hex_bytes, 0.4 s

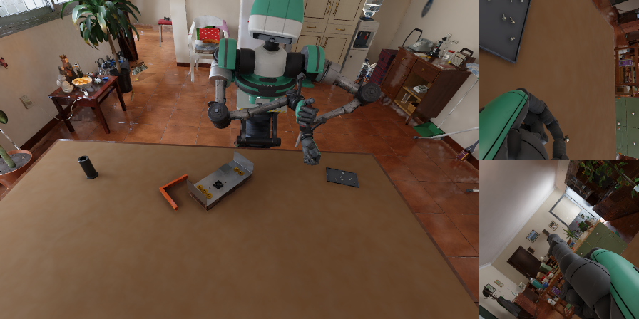R 328 386 671, 72 -8 -69, -70 -13 -70, 0, tips 66 94 80, 22 36 69, 5 32 58, -11 29 54, -27 36 68. L 359 637 706, -45 -4 -89, -67 -64 37, 0, tips 17 -38 106, 19 -51 108, 7 -43 71, -10 -41 62, -21 -40 56. Base. Camera 1515, 5 68 74, 100 -7 0

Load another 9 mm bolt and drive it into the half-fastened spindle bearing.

80881680C7987F6807FFF80080080080080080080080080080080080080080080076D9588C75CF89DABCFFF800800800800800800800800800800800800800800800800800800
